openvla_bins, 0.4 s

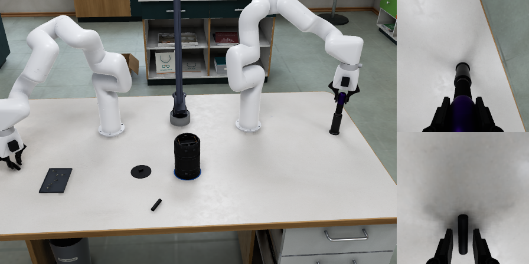R -770 122 1763, 0 83 56, 66 -42 62, 28. L 649 -157 1909, 0 83 56, 93 20 -30, 35. Camera 1119, 0 -83 -56

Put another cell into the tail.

128 131 130 128 128 128 80 128 128 128 128 128 128 0
